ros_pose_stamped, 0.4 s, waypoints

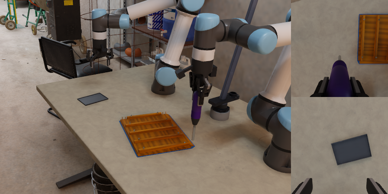R 441 -509 961, 0 0 -100, 99 -17 0, 84. L 406 235 1063, 0 0 -100, -27 -96 0, 36. Camera 1157 989 1547, -51 -75 -43, -83 55 4
right_pose: {position: {x: 0.4413, y: -0.5091, z: 0.9605}, orientation: {x: 0.765, y: 0.644, z: 0.000, w: 0.000}}
right_gripper: {position: 0.0839}
left_pose: {position: {x: 0.4058, y: 0.2346, z: 1.0634}, orientation: {x: -0.991, y: 0.134, z: 0.000, w: 0.002}}
left_gripper: {position: 0.0360}

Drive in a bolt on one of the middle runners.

right_pose: {position: {x: 0.4413, y: -0.5092, z: 0.9605}, orientation: {x: 0.765, y: 0.644, z: 0.001, w: 0.000}}
left_pose: {position: {x: 0.3471, y: 0.0894, z: 1.0515}, orientation: {x: -0.991, y: 0.134, z: -0.001, w: -0.001}}
left_gripper: {position: 0.0271}
